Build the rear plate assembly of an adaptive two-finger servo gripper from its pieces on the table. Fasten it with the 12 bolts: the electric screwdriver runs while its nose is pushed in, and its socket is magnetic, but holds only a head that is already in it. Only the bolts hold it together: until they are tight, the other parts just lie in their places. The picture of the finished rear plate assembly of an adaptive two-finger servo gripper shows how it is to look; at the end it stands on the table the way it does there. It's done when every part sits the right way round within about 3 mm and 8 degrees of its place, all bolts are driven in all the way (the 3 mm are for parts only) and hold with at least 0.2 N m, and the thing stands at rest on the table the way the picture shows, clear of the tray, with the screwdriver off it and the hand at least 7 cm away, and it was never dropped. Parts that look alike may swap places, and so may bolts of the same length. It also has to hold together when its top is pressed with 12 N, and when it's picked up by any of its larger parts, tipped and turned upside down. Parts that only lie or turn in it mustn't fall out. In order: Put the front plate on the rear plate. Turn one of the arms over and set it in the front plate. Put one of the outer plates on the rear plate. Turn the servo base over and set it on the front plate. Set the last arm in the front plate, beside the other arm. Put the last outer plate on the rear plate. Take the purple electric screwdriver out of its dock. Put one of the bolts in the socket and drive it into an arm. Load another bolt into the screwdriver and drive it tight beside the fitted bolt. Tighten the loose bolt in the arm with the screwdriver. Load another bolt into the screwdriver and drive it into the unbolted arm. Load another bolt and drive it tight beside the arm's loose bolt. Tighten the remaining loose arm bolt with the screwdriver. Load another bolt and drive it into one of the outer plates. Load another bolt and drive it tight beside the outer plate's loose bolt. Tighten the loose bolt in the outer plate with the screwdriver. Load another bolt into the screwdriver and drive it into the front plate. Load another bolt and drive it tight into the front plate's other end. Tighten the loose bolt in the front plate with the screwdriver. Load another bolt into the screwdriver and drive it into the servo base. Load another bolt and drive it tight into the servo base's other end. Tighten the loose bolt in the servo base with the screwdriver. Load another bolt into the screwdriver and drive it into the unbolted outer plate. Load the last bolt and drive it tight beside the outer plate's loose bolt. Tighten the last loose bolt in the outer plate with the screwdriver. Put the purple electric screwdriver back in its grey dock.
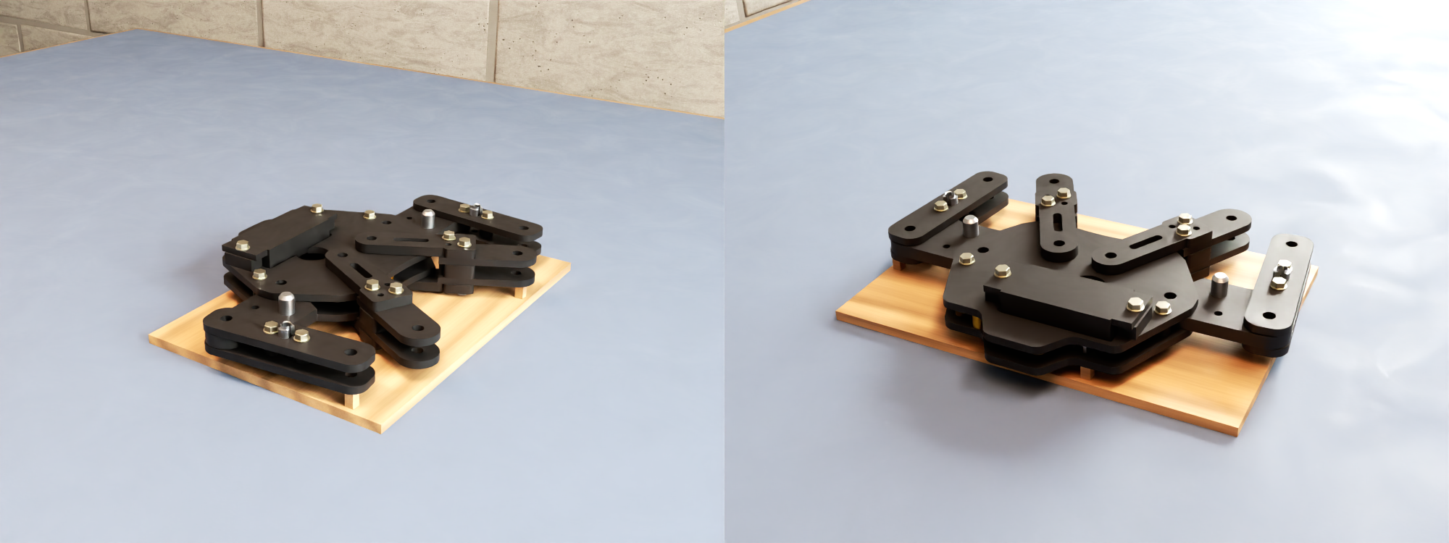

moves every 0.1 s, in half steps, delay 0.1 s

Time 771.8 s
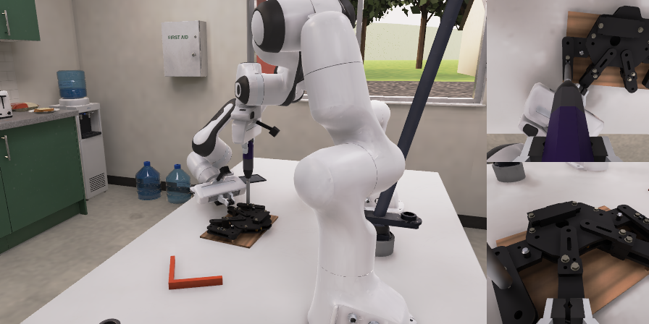C515 R486624563553537424418500443004e543523628 L502577567498600501467500406034e530482459

hold
R500502500 L500504500
L500506500
R500502500 L500510500
R500502500 L502510499
L501510497
R500504500
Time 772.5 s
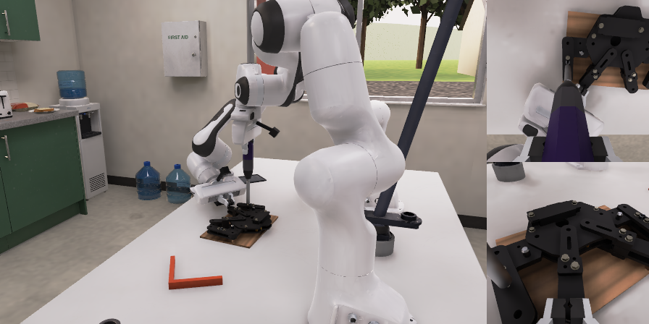C515 R486625563553537424418500443004e543524628 L502578567498600501467500406034e530482459

hold
L500508500
R501506502
hold
hold
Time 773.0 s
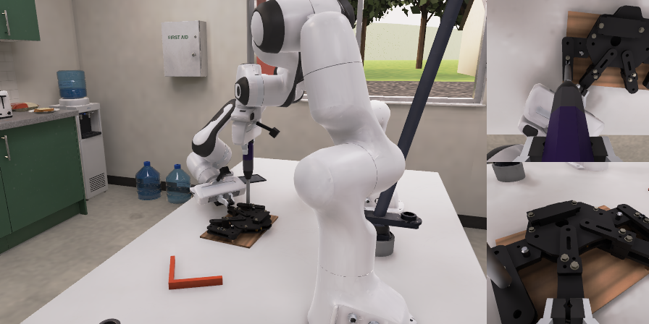C515 R486625563553537424418499442004e543524628 L501578567498600501467500406034e530482460

hold
hold
R502506499
hold
hold
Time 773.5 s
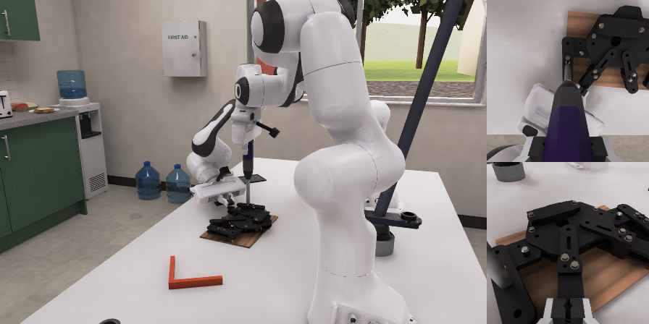C515 R486625563553537424418499443004e543524628 L501578567498600501467500406034e530482460

hold
hold
hold
L500508500
hold
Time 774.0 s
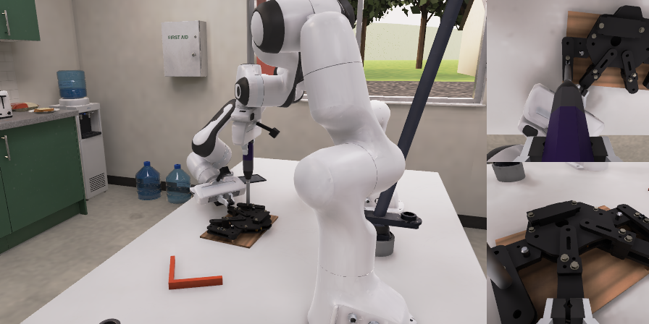C515 R486625563553537424418499442004e543524628 L501579567498600501467500406034e530482460

hold
hold
hold
hold
hold
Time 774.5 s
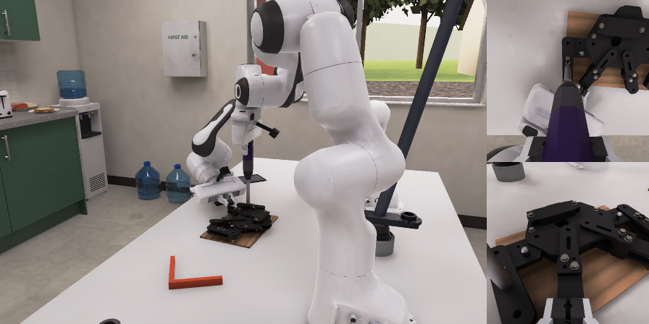C515 R486625563553537424418499442004e543524628 L501579567498600501467500406034e530483460

hold
L501506497
hold
hold
L500508500
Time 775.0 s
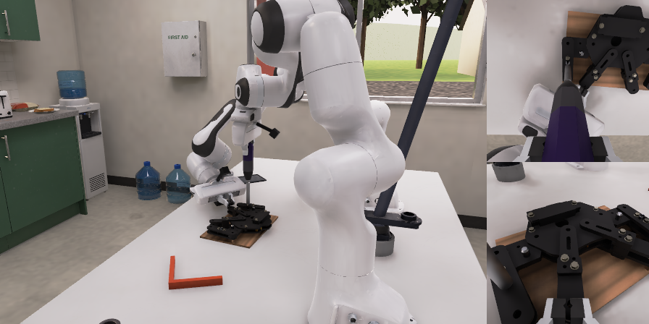C515 R486625563553537424418499442004e543524628 L502579567498600501467501406034e530482459

hold
hold
hold
hold
hold
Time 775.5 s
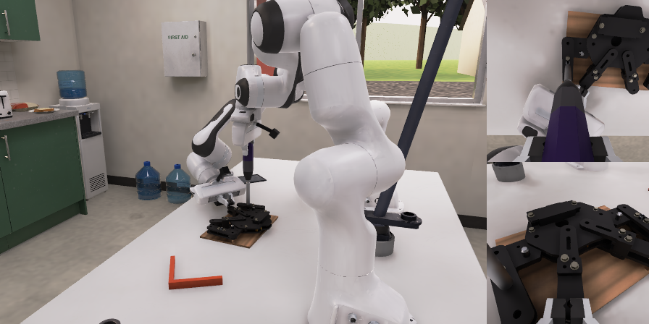C515 R486625563553537424418499442004e543524628 L501579567498600501467500406034e530483460

hold
L500508500
hold
hold
hold
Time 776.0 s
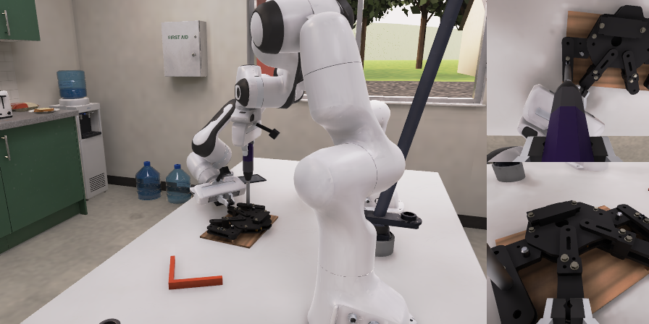C515 R486625563553537424418499442004e543524628 L501579567498600501467500406034e530483460

hold
hold
hold
hold
L502508499
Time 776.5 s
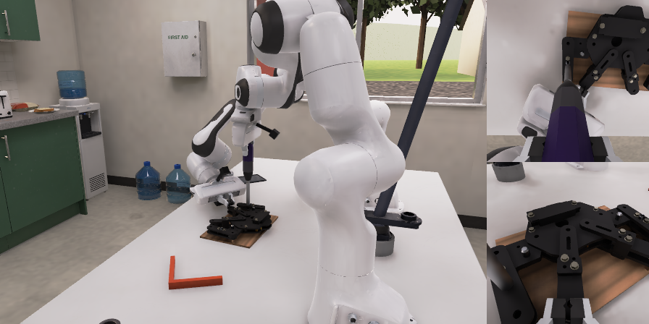C515 R486625563553537424418499442004e543524628 L501579567498600501468500405034e530483460

hold
hold
hold
hold
hold
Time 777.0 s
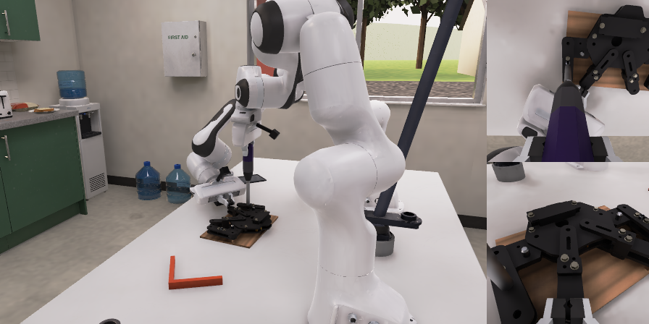C515 R486625563553537424418499442004e543524628 L501580567498600501467500406034e530483460

hold
hold
hold
hold
hold
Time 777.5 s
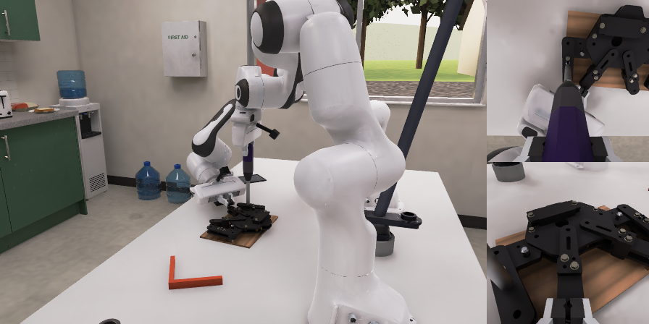C515 R486625563553537424418499442004e543524628 L501580567498600501467500406034e530483460

hold
hold
hold
hold
hold
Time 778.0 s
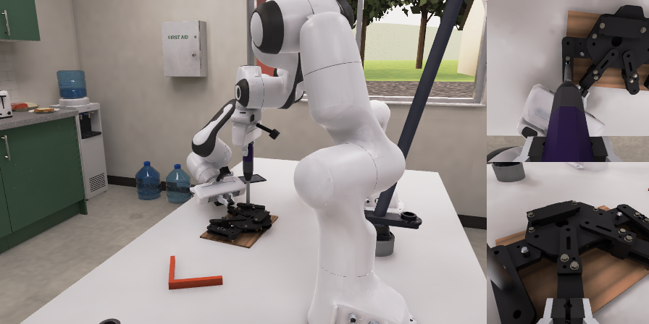C515 R486625563553537424418499442004e543524628 L501580567498600501467500406034e530483460

hold
hold
hold
hold
hold
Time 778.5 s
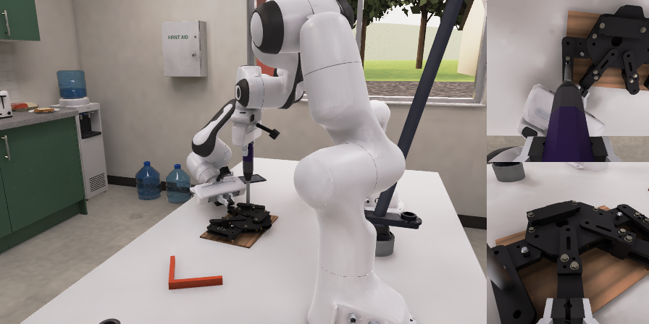C515 R486625563553537424418499442004e543524628 L501580567498600501467500406034e530483460

hold
hold
hold
hold
hold
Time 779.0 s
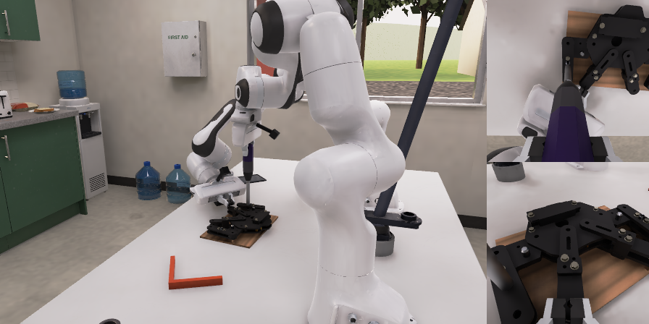C515 R486625563553537424418499442004e543524628 L502580567498600501467500406034e530483460

hold
hold
hold
hold
hold
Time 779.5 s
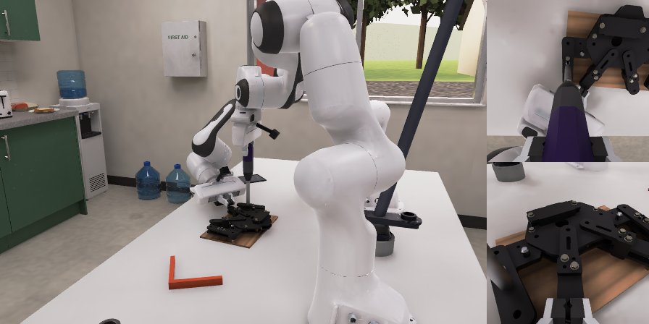C515 R486625563553537424418499442004e543524628 L502580567498600501467500406034e530483460

hold
hold
hold
hold
hold
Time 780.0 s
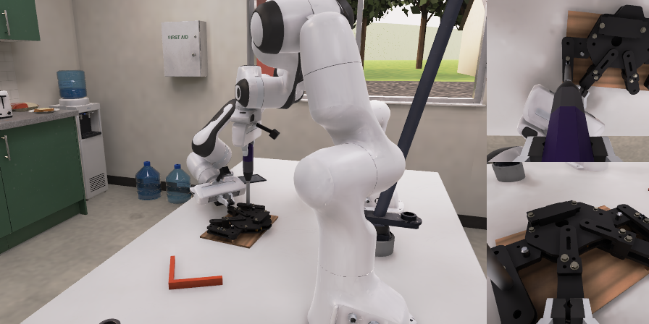C515 R486625563553537424418499442004e543524628 L502580567498600501467500406034e530483460

hold
hold
hold
hold
hold
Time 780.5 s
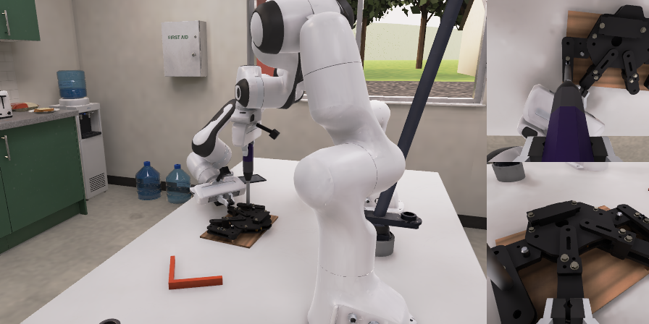C515 R486625563553537424418499442004e543524628 L502580567498600501467500406034e530483460

hold
hold
hold
hold
hold
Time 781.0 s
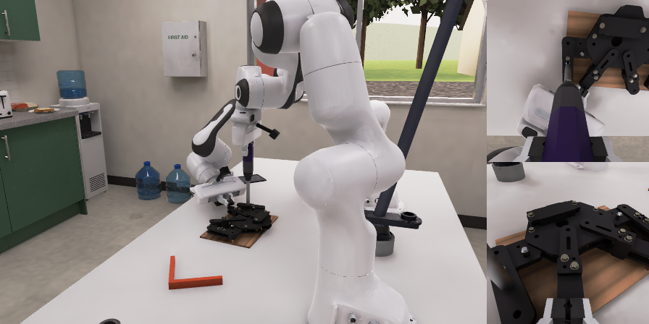C515 R486625563553537424418499442004e543524628 L502580567498600501467500406034e530483460

hold
hold
hold
hold
L501502497
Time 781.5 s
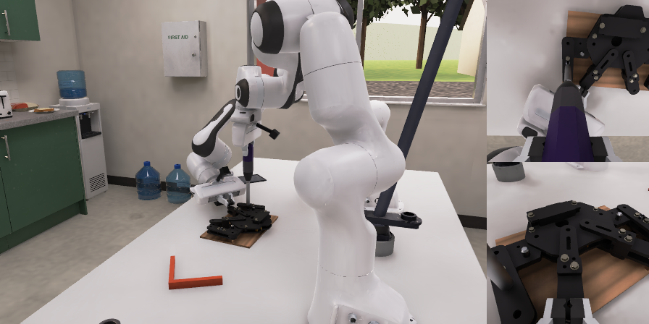C515 R486625563553537424418499442004e543524628 L502580567498600501467500406034e530483460

L501498497
L502492499
L502488499
L503476501
L501462502
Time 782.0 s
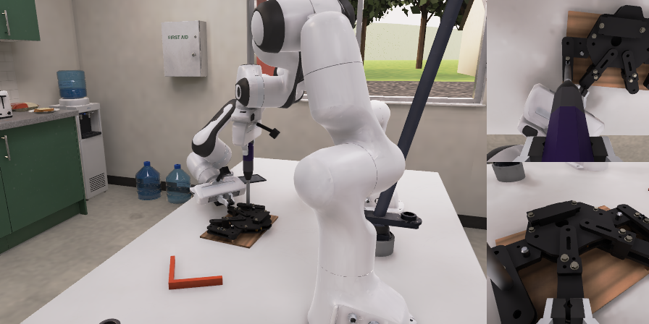C515 R486625563553537424418499442004e543524628 L502579567497600502467501406034e530482459

R501500502 L507462501
R500488504 L518468495
R497470511 L525482491
R492452518 L519502492
R497462515 L510516497
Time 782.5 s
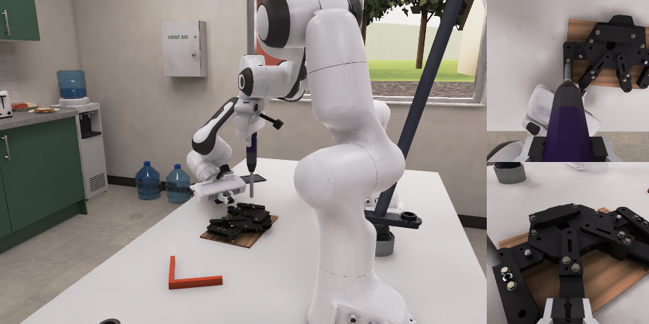C515 R486622564553537424418500443004e544522628 L505571566498600501467500406034e533480456

R506490503 L504520498
R514514492 L500514500
R512524489 L500510500
R510522490 L501504502
R507518492
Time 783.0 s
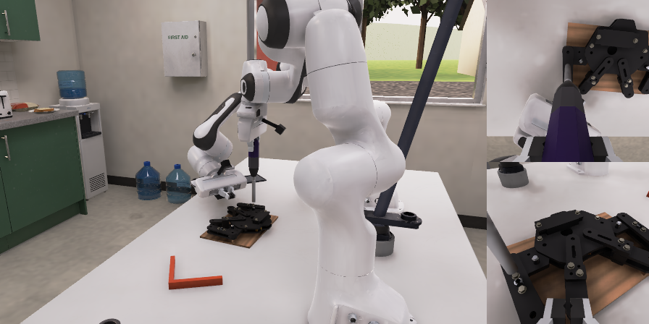C515 R488620565553537424418499443004e545519628 L506576566498600501467500406034e533480457

R503514494
R503512494e498508505
R503508496
R501504502
R499504503
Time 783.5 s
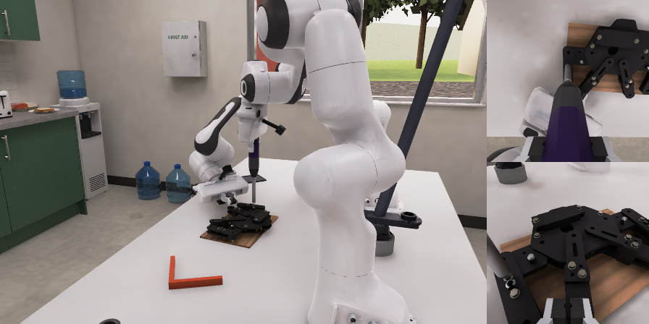C515 R489623563553537424418500443004e545522629 L506576566498600501467500406034e533481457

R498504501
R499504498
hold
hold
hold
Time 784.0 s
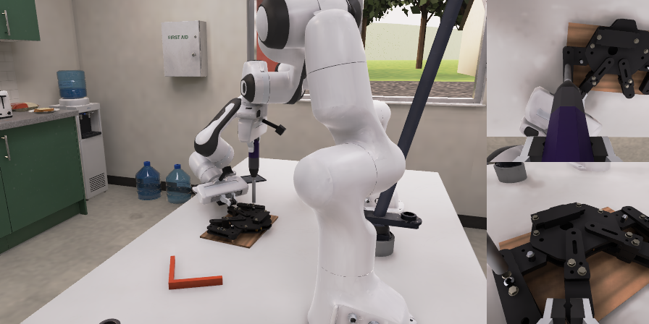C515 R489624563553537424418500443004e544522629 L506576566498600501467500406034e533481457

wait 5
L499500498
L497504499
R500502500 L496506500
R500504500 L497506499
L500504500
R500502500
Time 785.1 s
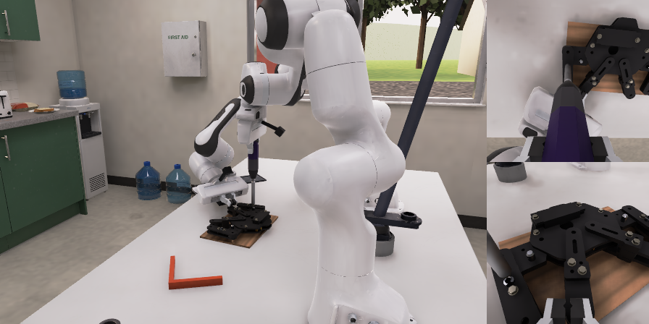C515 R489625563553537424418500443004e544522629 L506577566498600501467500406034e532481458

hold
R503504501
hold
R500506500
R500506500
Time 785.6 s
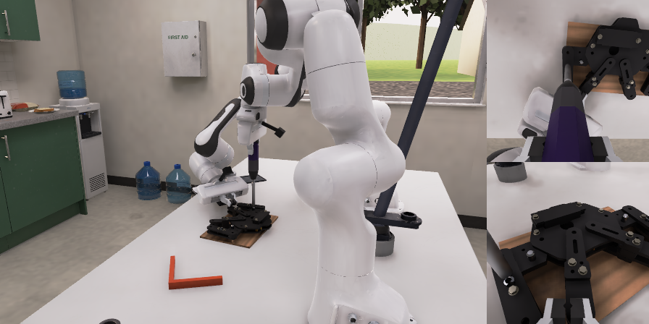C515 R489625563553537424418499442004e544522629 L506578566498600501467500406034e532481458

hold
hold
hold
hold
hold
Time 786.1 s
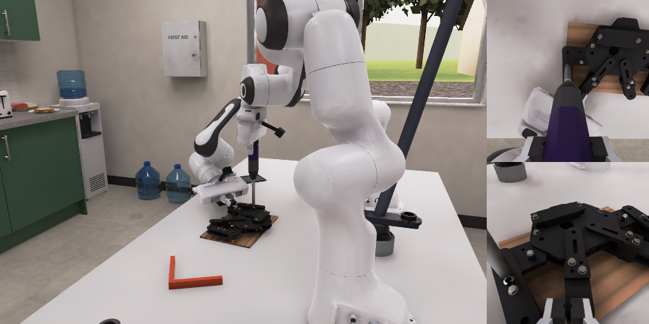C515 R489625563553537424418499442004e544523629 L506578566498600501467500406034e532481458

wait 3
L500498500
L500502500
L500508500
L500512500
L501514497
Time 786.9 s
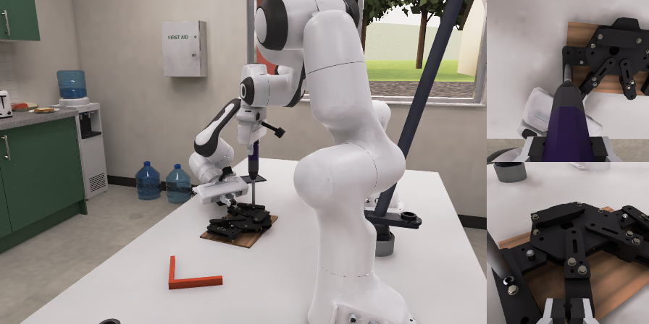C515 R489625563553537424418499442004e544523629 L506578566498600501467500406034e532481458

L501510497
hold
hold
hold
hold
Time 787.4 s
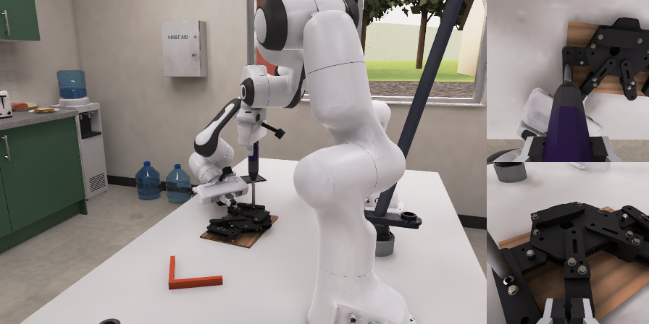C515 R489625563553537424418499442004e544523629 L506579566498600501467500406034e532481458

hold
hold
hold
hold
L499510498
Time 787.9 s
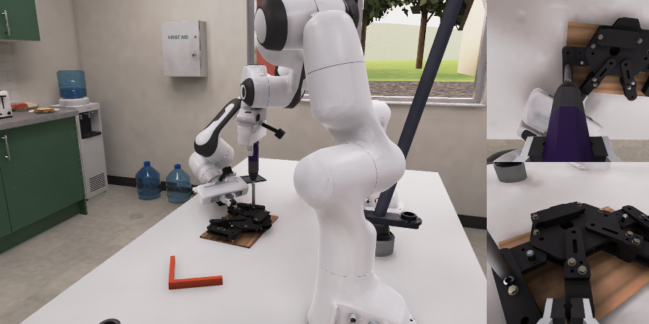C515 R489625563553537424418499442004e544523629 L506579566498600501467500406034e532481458

hold
hold
hold
L502510499
hold
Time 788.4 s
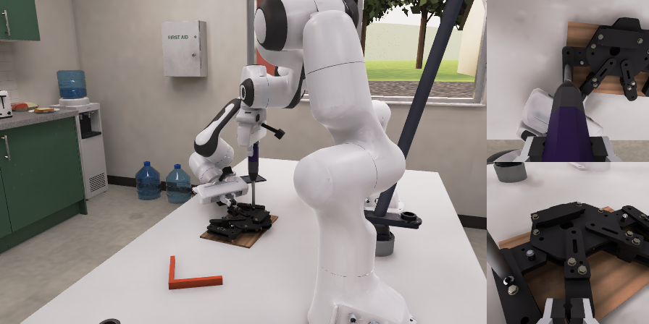C515 R489625563553537424418499442004e544523629 L506579566498600501467500406034e532481458

hold
hold
L499510498
hold
hold
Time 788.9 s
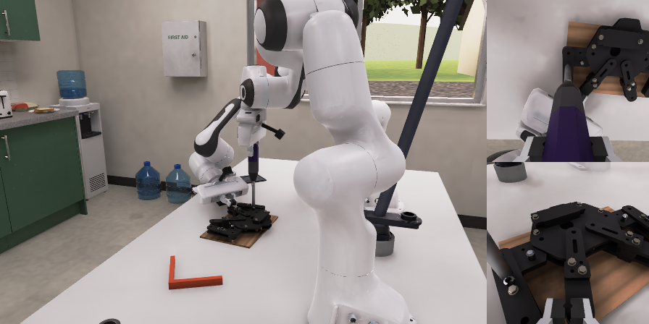C515 R489625563553537424418499442004e544523629 L506580566498600501467500406034e532482459

hold
hold
L501510497
hold
hold
hold
hold
hold
hold
L501512497
hold
L501510497
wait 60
L501506497
L501500497
L501492497
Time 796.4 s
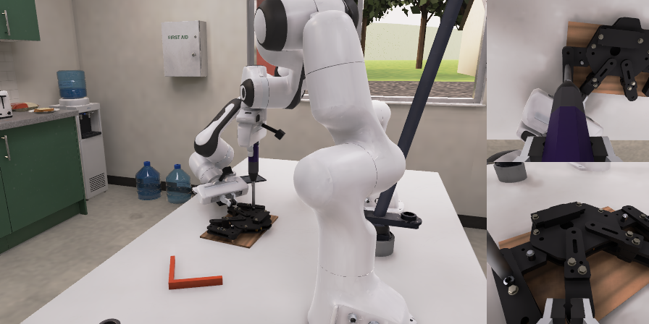C515 R489625563553537424418499442004e544523629 L506579566498600501467500406034e532481459

L502486499
L502470499
R500502500 L499448498
R498486505 L496430497
R495464512502500499505 L493416490
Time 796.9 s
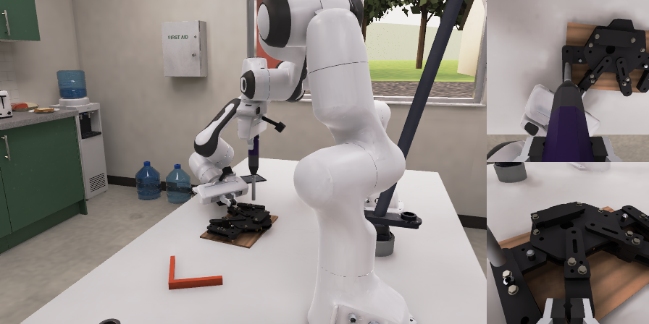C515 R489624563553537424418500442004e544523629 L506572565498600501467500406034e533480456

R489438517 L486410469500498500500
R483424523500500500516 L475416445
R475418534 L468436422500498500500
R471420543500498500511 L462460407498496501500
R473434539 L456482401
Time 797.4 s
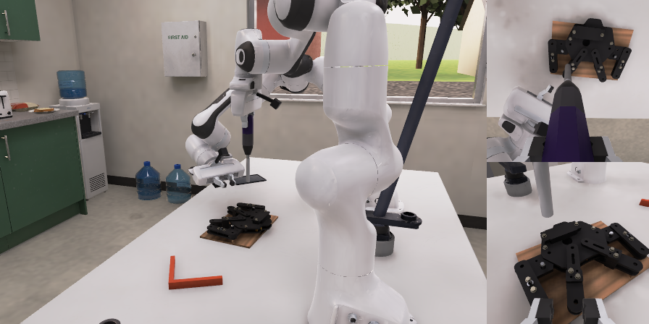C515 R484607570553538424418500443031e549514629 L500552552498600501468501405034e541474443

R479450529498500501504 L454496402499496498500
R484466522497500499500 L454500400499496498500
R487474518499500498503 L453498398498496501500
R490484512 L452496401498496501500
R493488508 L449498400498496501500
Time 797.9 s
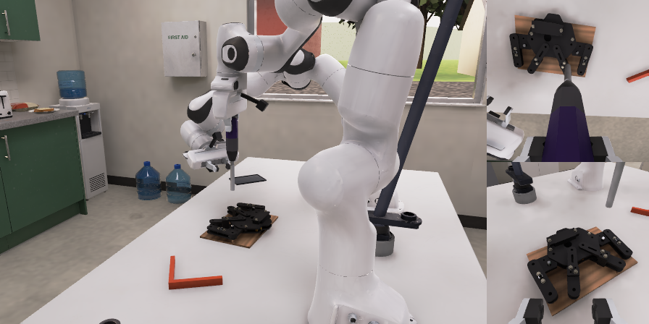C515 R480595577553538424418500442040e551511629 L488551525498600501471501404034e551471428

R497494504 L447500401498496501500
L445500400500496500500
L442498404499496498500
L439494408497496499500
L439496408498496501500
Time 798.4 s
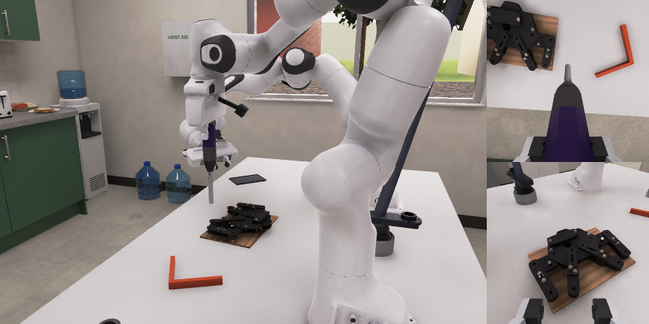C515 R479594578553537424418500442040e551511629 L473551499498600501474501404034e558471418

L439496408
L439496408500496500500
L440496409498496501500
L439498408498496501500
L438500406498496501500
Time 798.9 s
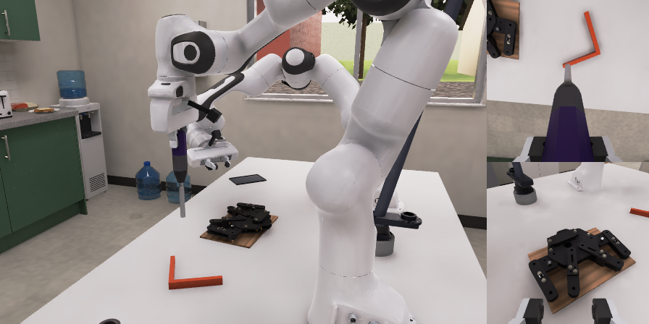C515 R479594578553537424418500442040e551511629 L457551474498600501476500403034e559471415

L443498401500496500500
L451496399500496500500
L462496398
L471498395498496501500
L481498392
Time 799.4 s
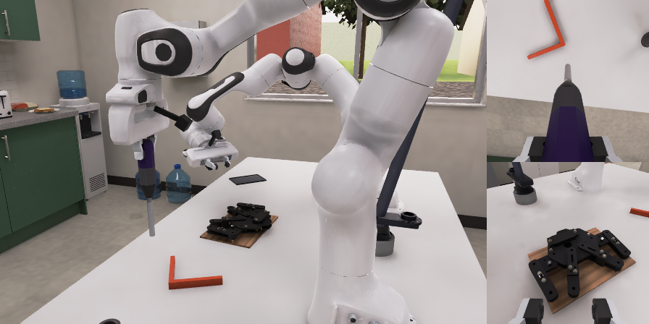C515 R479594578553537424418500442040e551511629 L444551447498600501479501402034e557471414

L491498389500496500500e512504480
L497496388500496500500
L500496389500496500500
L499496392498496501500
L498496390498496501500
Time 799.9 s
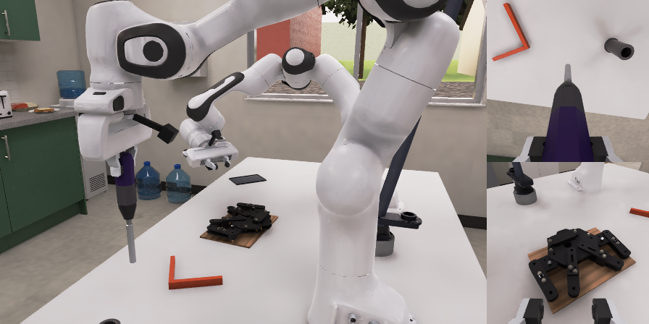C515 R479594578553537424418500442040e551511629 L442551417498600501482501402034e560472410

L498498390498496501500
L500500394500496500500
L500502414500496500500
L500502436
L499502455
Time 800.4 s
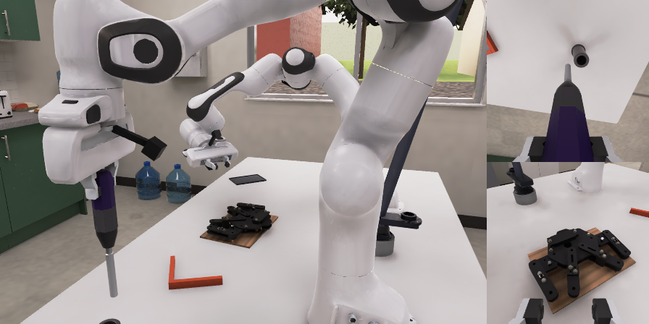C515 R479594578553537424418500442040e551511629 L442551390498600501485501401034e559472409

L499504469498498501500
L499508480
L500508487
L499508494
L499506498
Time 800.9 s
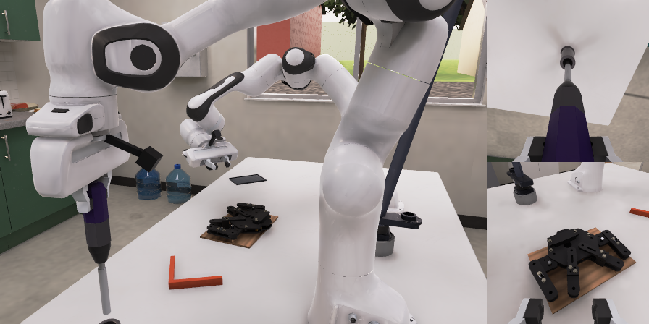C515 R479594578554537424418500442040e551511629 L441553383498600500486500401034e557472409

hold
hold
L500498500
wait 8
L500506500
L500522500
L500538500
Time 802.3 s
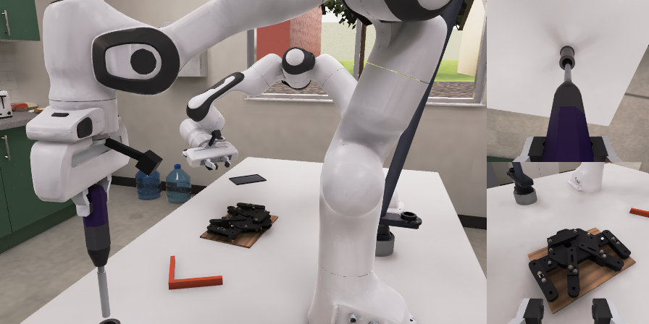C515 R479594578554537424418500442040e551511629 L441555383497600500486500401034e556472409

L500546500
L500550500
L500552500
L502552499
L502550499
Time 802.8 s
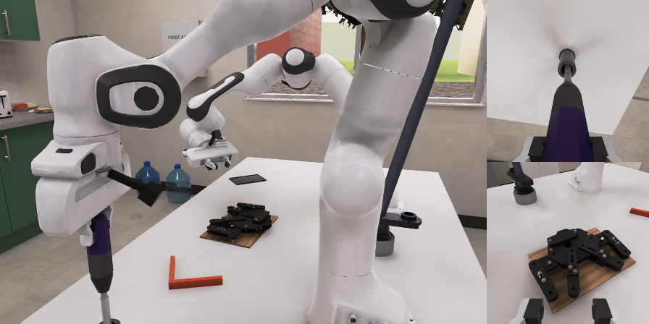C515 R479594578554537424418500442040e551511629 L441568383498600500486500401034e550471410

L501548502
L501546502
L501538502
L500530500
L500522500
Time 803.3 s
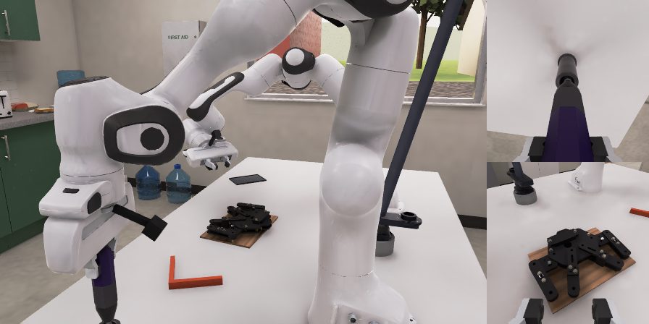C515 R479594578554537424418500442040e551511629 L441581384498600500486500401034e543471411

L502516499
L500512500
L500508500
L500504500
hold
